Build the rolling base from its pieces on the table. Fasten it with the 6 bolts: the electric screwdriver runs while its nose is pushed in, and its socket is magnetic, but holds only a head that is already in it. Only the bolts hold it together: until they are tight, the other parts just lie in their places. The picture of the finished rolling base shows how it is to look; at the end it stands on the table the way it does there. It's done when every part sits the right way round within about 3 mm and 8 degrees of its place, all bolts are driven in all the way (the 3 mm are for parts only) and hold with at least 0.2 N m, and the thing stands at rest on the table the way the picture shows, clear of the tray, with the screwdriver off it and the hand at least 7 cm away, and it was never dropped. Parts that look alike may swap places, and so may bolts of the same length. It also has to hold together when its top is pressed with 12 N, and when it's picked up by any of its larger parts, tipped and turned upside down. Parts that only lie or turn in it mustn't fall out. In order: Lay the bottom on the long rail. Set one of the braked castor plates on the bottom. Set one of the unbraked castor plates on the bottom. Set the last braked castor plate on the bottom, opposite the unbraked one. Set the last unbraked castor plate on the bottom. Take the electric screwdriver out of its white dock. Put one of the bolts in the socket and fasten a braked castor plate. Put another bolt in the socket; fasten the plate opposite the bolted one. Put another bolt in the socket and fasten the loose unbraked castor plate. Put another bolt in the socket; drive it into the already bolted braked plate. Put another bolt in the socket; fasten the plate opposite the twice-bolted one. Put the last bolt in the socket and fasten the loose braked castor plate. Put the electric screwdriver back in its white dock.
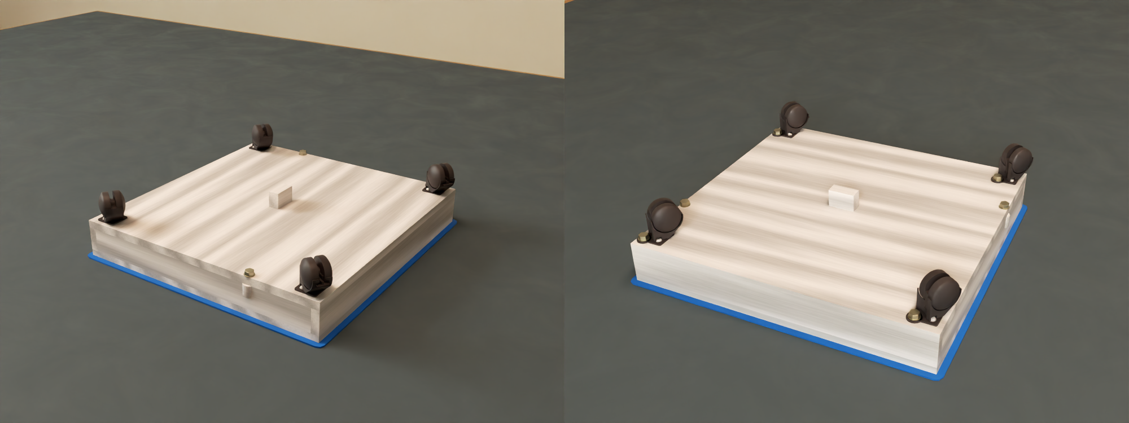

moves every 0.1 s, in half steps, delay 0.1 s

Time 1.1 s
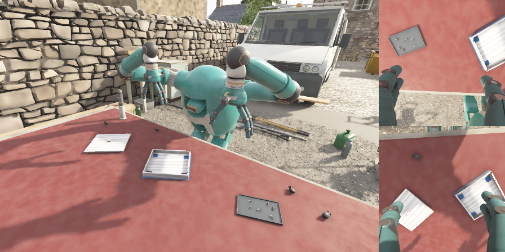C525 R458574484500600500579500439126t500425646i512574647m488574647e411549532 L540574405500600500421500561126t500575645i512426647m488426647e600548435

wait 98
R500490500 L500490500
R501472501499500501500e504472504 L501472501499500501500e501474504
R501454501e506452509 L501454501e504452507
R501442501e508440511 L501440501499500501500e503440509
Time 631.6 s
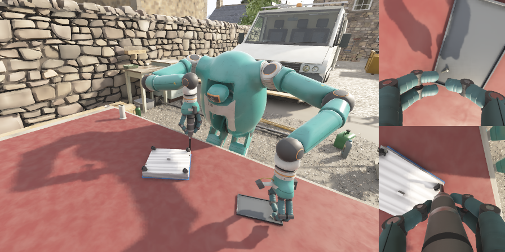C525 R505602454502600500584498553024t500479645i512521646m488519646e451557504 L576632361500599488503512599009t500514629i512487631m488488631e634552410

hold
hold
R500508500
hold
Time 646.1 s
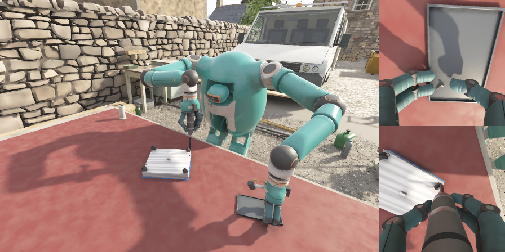C525 R505599453502600500587498549024t500479645i512521646m488519646e450552504 L571637363500600500528500596022t500520629i512481631m488481631e626556408

L501502501
L503502506
L503500509
L503502509
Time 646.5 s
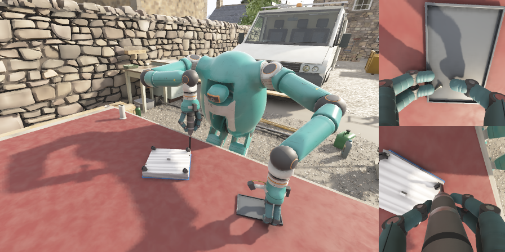C525 R505599453502600500587498549024t500479645i512521646m488519646e450552504 L571637364500600500528500596022t500520629i512481631m488481631e627556408

L503502509
L503502509
L503502509
L503504511
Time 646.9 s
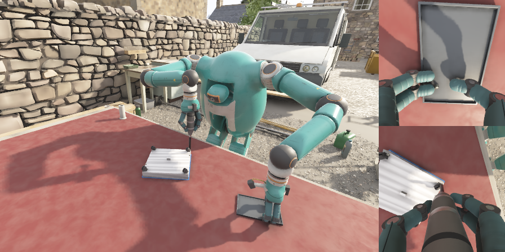C525 R505599453502600500587498549024t500479645i512521646m488519646e450552504 L572638366500600500528500596022t500520629i512481631m488481631e629555409

L503504511
L503502509
hold
hold
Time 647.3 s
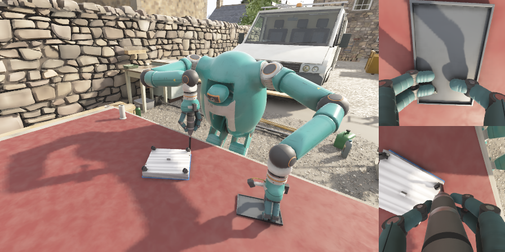C525 R505599453502600500587498549024t500479645i512521646m488519646e450552504 L572638368500600500528500596022t500520629i512481631m488481631e630555409

hold
hold
Le503510503
L500494500
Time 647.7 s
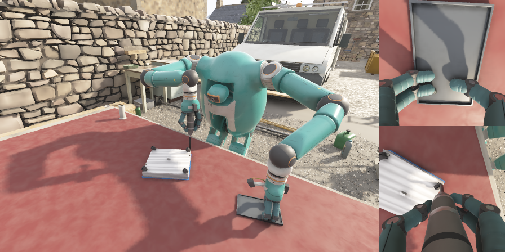C525 R505599453502600500587498549024t500479645i512521646m488519646e450552504 L572638368500600500528500596022t500520629i512481631m488481631e630556409

L501486499
L499476493
L497474491
L497476491
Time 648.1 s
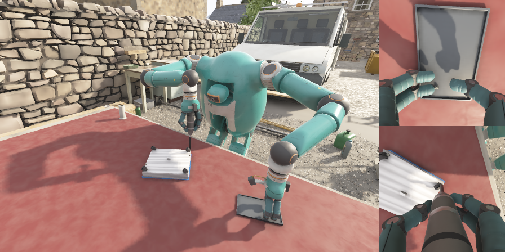C525 R505599453502600500587498549024t500479645i512521646m488519646e450552504 L572634367500600500528500596022t500520629i512481631m488481631e630554409

L497482494
L497490497
L499496499
hold
